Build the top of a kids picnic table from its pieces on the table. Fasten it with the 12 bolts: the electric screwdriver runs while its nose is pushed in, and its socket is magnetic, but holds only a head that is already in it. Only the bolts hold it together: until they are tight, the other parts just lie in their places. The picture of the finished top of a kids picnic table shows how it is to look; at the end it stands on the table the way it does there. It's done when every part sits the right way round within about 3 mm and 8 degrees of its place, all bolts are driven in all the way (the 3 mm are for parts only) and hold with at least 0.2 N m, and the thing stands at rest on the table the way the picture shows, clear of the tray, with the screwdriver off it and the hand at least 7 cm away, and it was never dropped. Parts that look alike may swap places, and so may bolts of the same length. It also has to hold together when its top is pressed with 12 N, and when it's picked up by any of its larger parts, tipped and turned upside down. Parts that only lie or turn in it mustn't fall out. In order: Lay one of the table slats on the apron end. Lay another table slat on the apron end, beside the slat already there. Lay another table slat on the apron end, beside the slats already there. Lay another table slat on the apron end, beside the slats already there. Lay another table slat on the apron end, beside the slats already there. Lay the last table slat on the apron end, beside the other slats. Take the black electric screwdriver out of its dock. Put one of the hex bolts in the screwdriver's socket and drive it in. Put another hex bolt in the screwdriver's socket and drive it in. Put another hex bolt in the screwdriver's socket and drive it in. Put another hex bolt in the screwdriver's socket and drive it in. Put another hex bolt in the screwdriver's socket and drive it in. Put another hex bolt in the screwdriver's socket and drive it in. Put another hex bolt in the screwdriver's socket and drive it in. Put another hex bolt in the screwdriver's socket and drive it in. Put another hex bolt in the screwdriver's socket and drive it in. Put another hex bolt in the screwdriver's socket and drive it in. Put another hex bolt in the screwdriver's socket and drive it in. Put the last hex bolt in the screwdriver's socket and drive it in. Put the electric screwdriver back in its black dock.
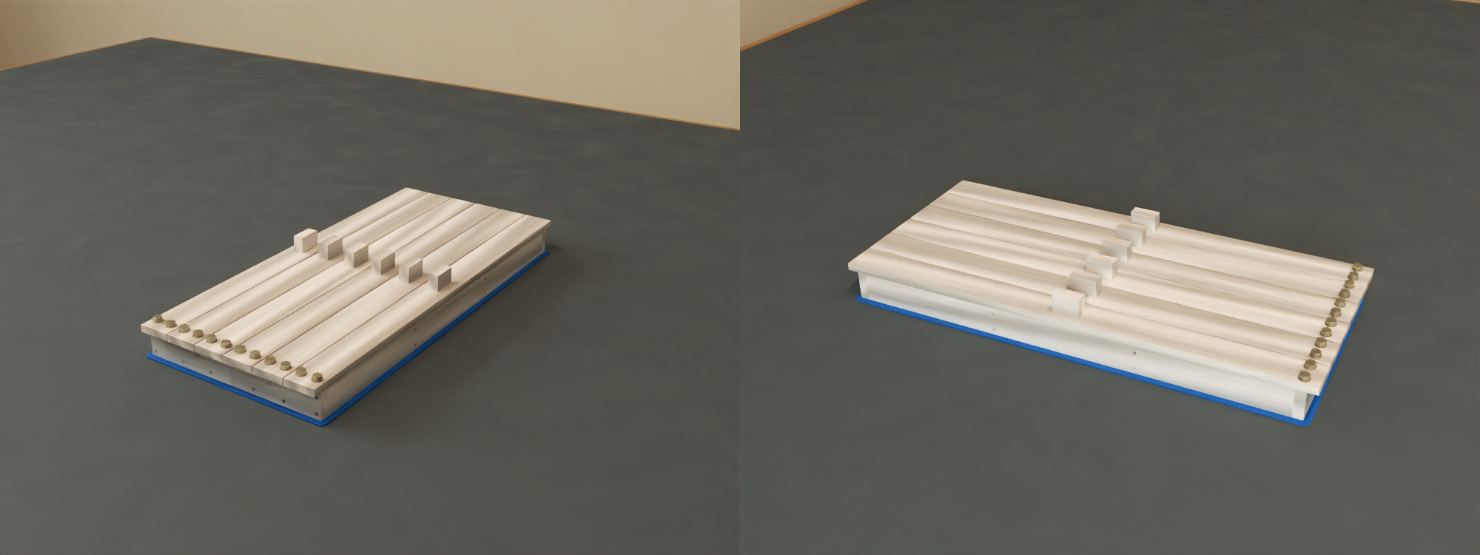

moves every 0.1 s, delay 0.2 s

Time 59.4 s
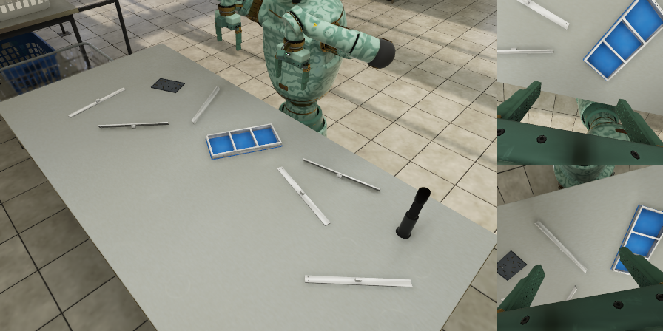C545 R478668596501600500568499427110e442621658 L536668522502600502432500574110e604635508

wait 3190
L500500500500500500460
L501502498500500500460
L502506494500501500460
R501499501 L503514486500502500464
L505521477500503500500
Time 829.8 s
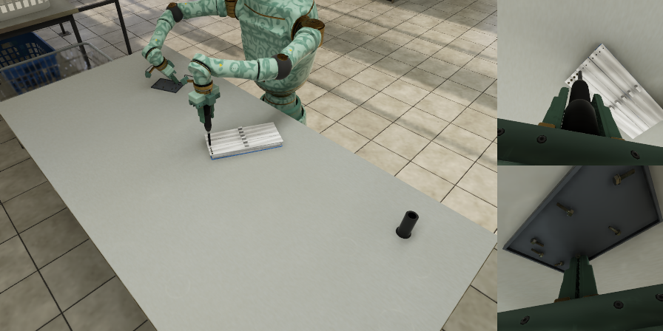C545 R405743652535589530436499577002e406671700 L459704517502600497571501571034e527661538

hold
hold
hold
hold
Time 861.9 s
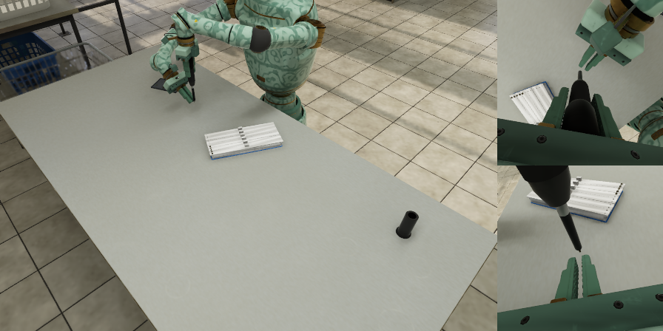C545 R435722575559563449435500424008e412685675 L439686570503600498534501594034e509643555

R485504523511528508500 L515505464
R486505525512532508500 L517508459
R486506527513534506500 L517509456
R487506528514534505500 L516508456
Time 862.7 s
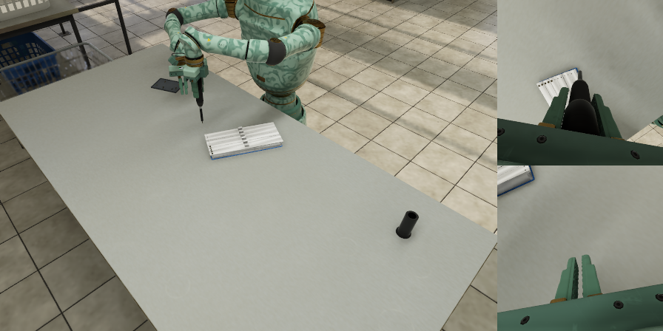C545 R423726595502587450400501496008e407675693 L451692539503600498534501594034e521649543

R490506531516534495500 L513511467
R491506531516534494500 L511512473
R493505530515533492500 L506512484
R495505529513532491500 L503510493
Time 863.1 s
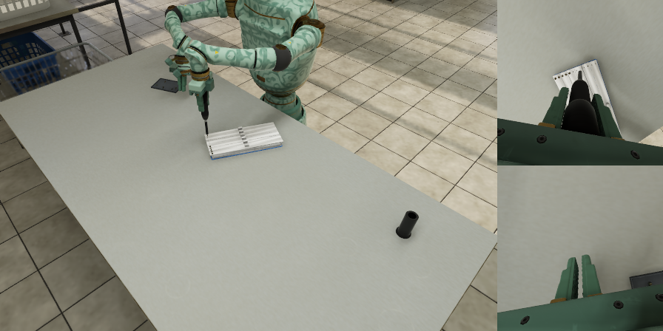C545 R419729608489596473410502543008e406672692 L456697524503600498534501594034e526653539

R495504529512532489500 L501506498
R495504529511533488500 L501503500
R495504528509534486500
R496504526507533486500 L501499501
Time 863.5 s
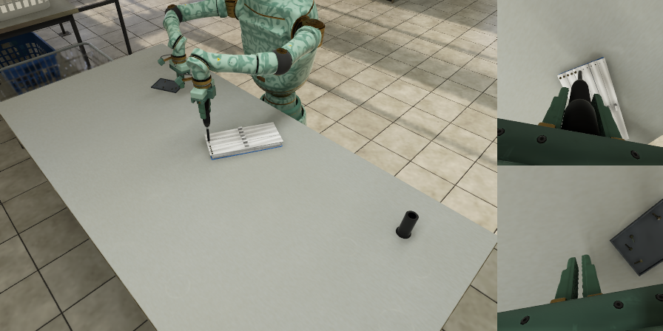C545 R416731621497600497446501584008e406672695 L457702520503600498534501594034e527656538

R496504524505531486500
R496504523503531486500
R496504523501532485500
R496504523500532484500
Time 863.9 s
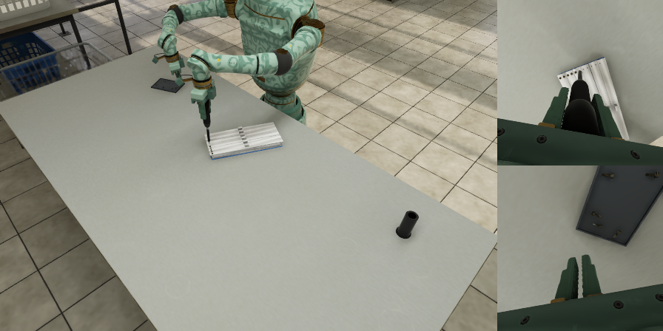C545 R414733632518598500491501600008e407675704 L458702520503600498534501594034e527657538

R495504521498531485500
R495504519497529487500
R496507517497523490500
R497510513498516493500
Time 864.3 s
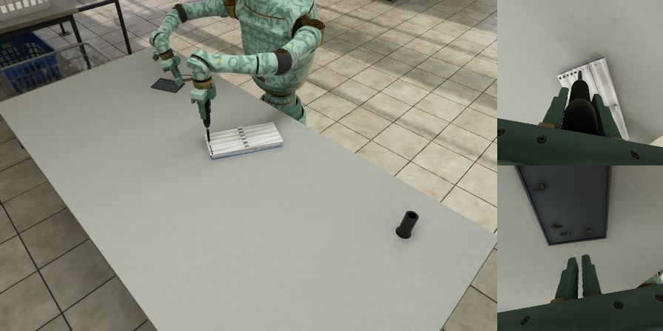C545 R413735639535593488532501595008e410678715 L458702520503600498534501594034e527657538

R499512507499508496500
R500511503499503498500
R501508501
R501505500
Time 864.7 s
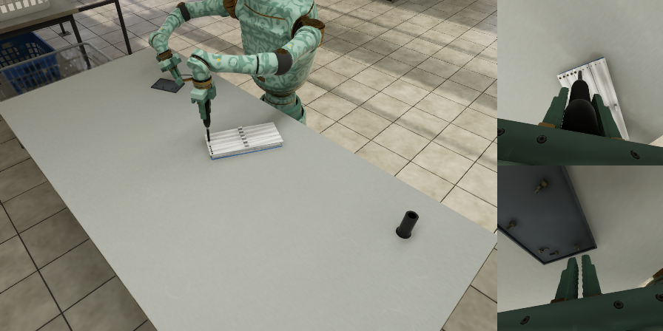C545 R412740644540589477551499586008e414680724 L458702520503600498534501594034e527657538

hold
hold
hold
hold
hold
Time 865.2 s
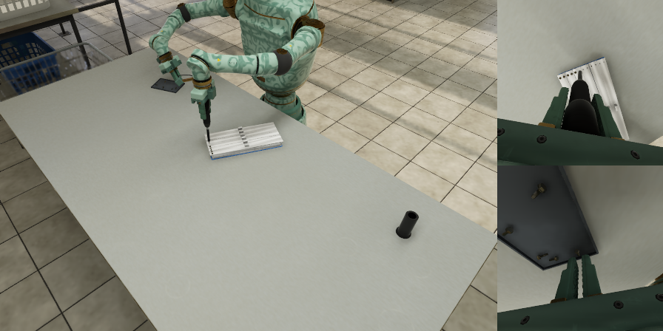C545 R412741644540589477551499586008e414680724 L458702520503600498534501594034e527657538

hold
hold
hold
hold
R500500501
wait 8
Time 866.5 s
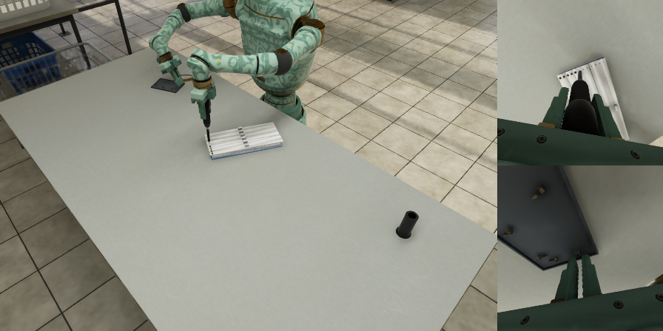C545 R411742644540589477550499586008e414680724 L458702520503600498534501594034e527657538

hold
hold
hold
hold
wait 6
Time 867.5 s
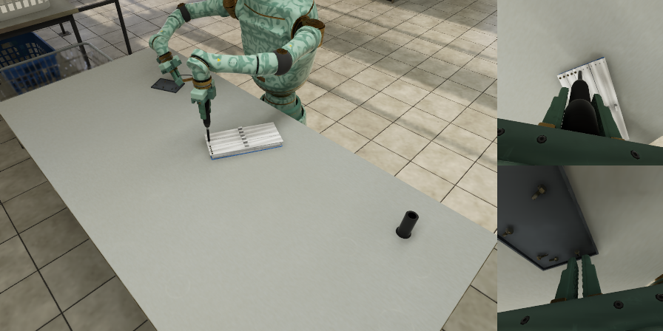C545 R411742644540589477550499586008e414680724 L458702520503600498534501594034e527657538

hold
hold
hold
hold
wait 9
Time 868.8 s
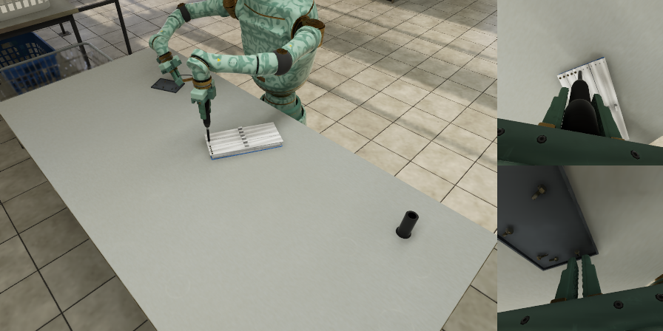C545 R411742644540589477550499586008e414680724 L458702520503600498534501594034e527657538

hold
hold
hold
hold
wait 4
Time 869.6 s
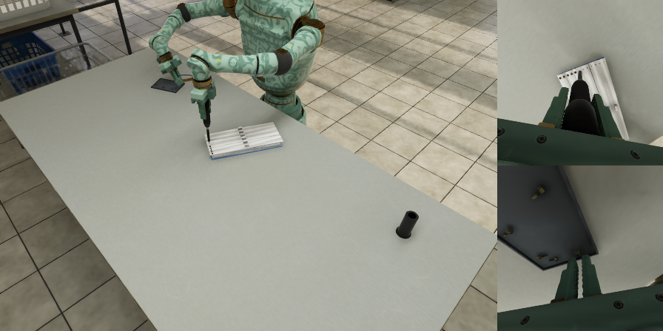C545 R411742644540589477550499586008e414680724 L458702520503600498534501594034e527657538

hold
hold
hold
hold
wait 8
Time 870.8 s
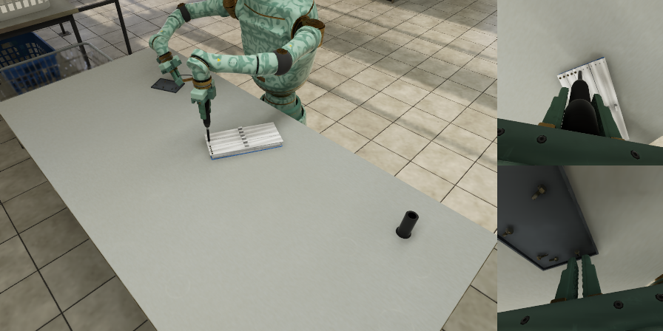C545 R411742644540589477550499586008e414680724 L458702520503600498534501594034e527657538

hold
hold
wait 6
R502500500 L501500500
R502502499 L501501499
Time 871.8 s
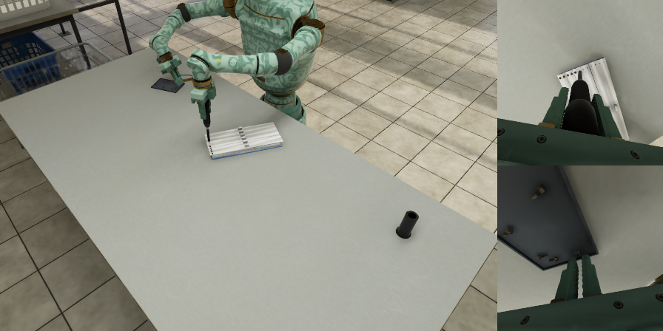C545 R411742644540589477550499586008e414680724 L458702520503600498534501594034e527657538

R501503499 L501501499
R500503500 L501501500
R500502500
R501501500 L501500501
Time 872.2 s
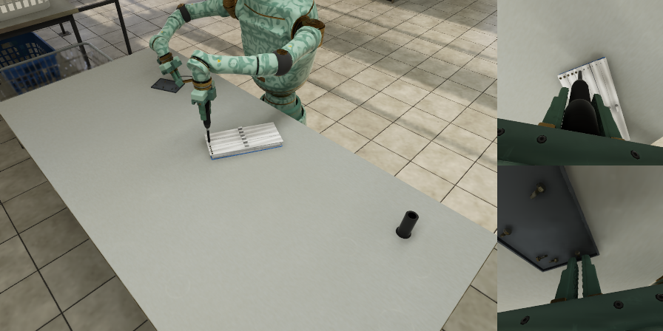C545 R412743643540589477550499586008e414681724 L458703520503600498534501594034e527657538

L501500500
L500500500
hold
hold
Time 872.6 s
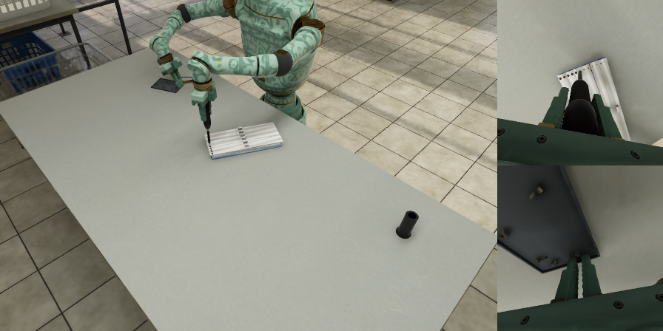C545 R412743643540589477550499586008e414681724 L458703520503600498534501594034e527658538

R500500500500500500503
R501500500500500500503
R501500501500500500503 L501499500
R501500501500500500496
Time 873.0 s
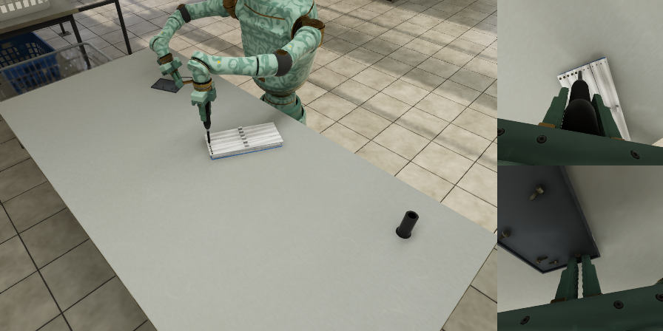C545 R412743643540589477550499586011e414681724 L458704520503600498534501594034e527658538

hold
hold
R500500500500500500495
hold
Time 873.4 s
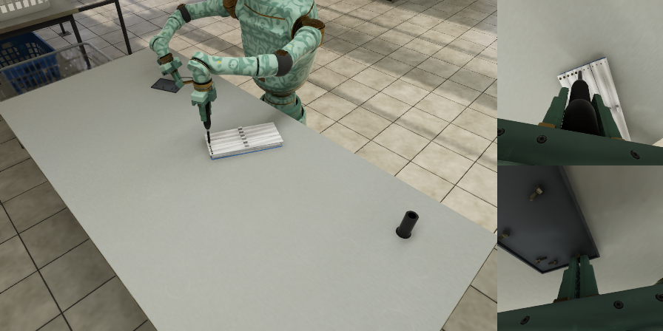C545 R412743643540589477551499586003e414681724 L458704520503600498534501594034e527658538

hold
hold
hold
hold
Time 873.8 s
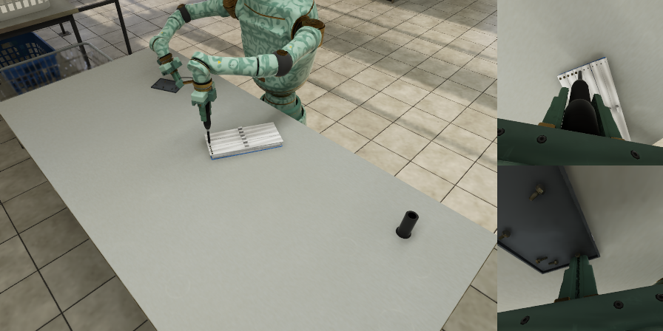C545 R412743643540589477550499586002e414681724 L458704520503600498534501594034e527658538

hold
hold
hold
hold
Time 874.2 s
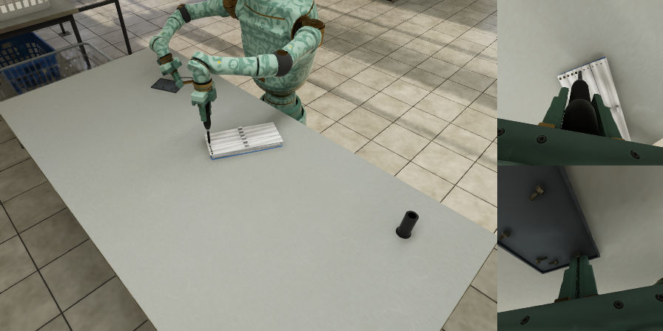C545 R412743643540589477550499586002e414681724 L458704520503600498534501594034e527658538

hold
hold
hold
hold
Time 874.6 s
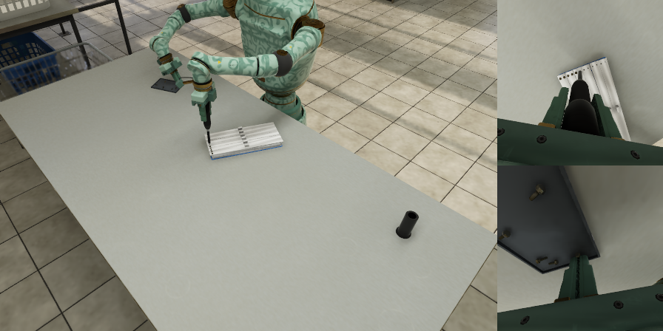C545 R412743643540589477550499586002e414681724 L458704520503600498534501594034e527658538

hold
hold
hold
hold
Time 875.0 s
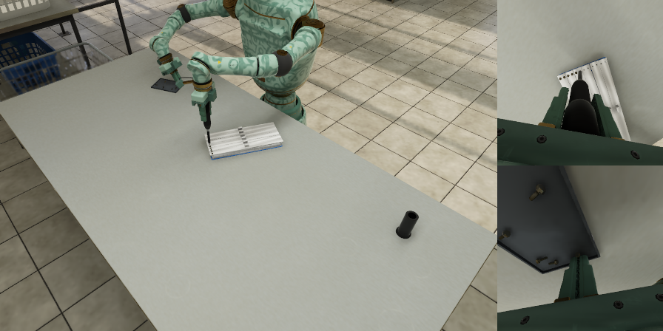C545 R412743643540589477550499586002e414681724 L458704520503600498534501594034e527658538

hold
hold
hold
hold
